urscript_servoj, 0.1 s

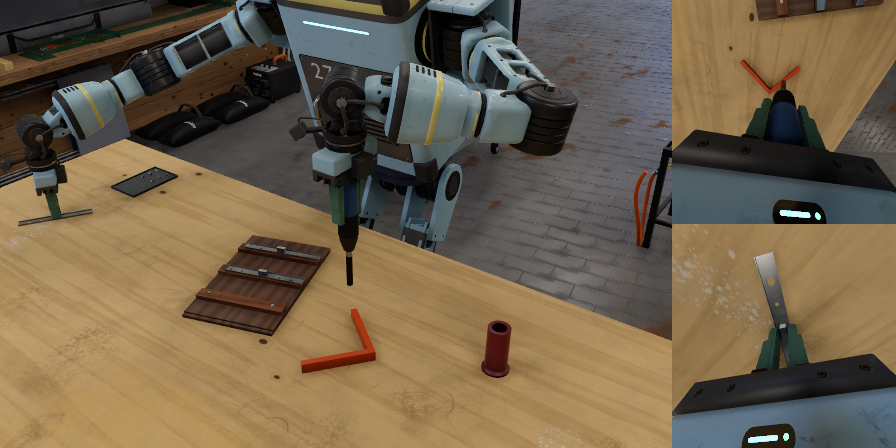R joints 72 44 -49 32 -115 76 15, 529 -581 18, 0 0 -100, -53 -85 0, 13. L joints 97 54 -73 111 87 -100 -34, 450 270 259, 0 0 -100, -100 0 0, 35. Torso joints 470. Base. Camera 1262 930 836, -66 -56 -50, -63 78 -3
servoj([1.2495, 0.7634, -0.8515, 0.5649, -2.0150, 1.3281, 0.2557]) # right
rq_move(225) # right
servoj([1.6892, 0.9444, -1.2697, 1.9428, 1.5131, -1.7399, -0.5959]) # left
rq_move(173) # left
set_torso([0.470])
set_base([0.000, 0.000, 0.0000])

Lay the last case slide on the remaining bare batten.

servoj([1.2489, 0.7601, -0.8523, 0.5591, -2.0153, 1.3242, 0.2530]) # right
servoj([1.6909, 0.9440, -1.2689, 1.9434, 1.5146, -1.7426, -0.5947]) # left
rq_move(254) # left
